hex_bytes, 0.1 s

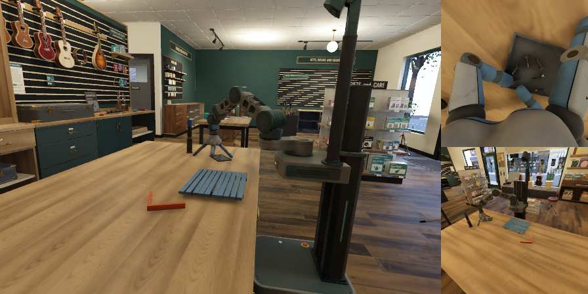R -38 406 1518, 0 100 0, -6 0 -100, 14, tips 0 -17 127, 126 0 137, 0 16 127, -125 0 137. Base. Camera 398, 1 21 98, 100 -4 0

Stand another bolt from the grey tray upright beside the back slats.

7FD80581E800800800E9980080080080080080080080080080C800801800800800
